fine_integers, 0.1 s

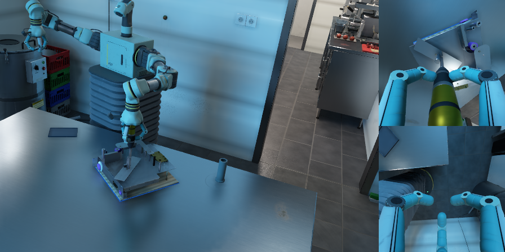R 354 -372 348, 0 1 -100, -34 -94 0, 36, tips 0 -26 133, 23 13 133, -22 13 133. L 541 548 217, 2 0 -100, -18 -98 -1, 29, tips 0 23 131, 17 -9 131, -21 -11 131. Base. Camera 1564 1497 1025, -75 -48 -46, -58 80 11
35413,-37218,34754,-30897,5421,61,3594,0,-2596,13265,2270,1331,13273,-2208,1302,13257,54086,54830,21682,-31224,2761,-345,2863,0,2347,13074,1695,-942,13073,-2142,-1103,13085,0,0,0

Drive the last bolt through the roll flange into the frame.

35546,-37093,34778,-30924,5425,77,3602,0,-2591,13269,2342,1365,13273,-2227,1319,13270,54014,55008,19830,-31217,2770,-165,1346,0,661,12174,-495,294,11354,260,196,11387,4,21,1
